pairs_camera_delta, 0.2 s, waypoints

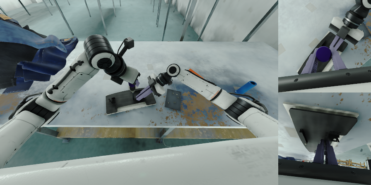R -3 33 587, -69 55 47, 23 78 -58, 6. L -29 -53 473, 25 17 95, 86 42 -30, 37. Base. Head -6 54. Camera 526, 0 -59 -81

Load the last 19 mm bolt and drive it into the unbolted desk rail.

R: position x=+0 y=-1 z=-1 rotation rx=+0.2 ry=-0.1 rz=-0.2 grip=-6 | L: position x=+0 y=-1 z=-3 rotation rx=-0.1 ry=+0.0 rz=-0.1 grip=-36 | base forward=+0 left=+0 turn_left=+0.0
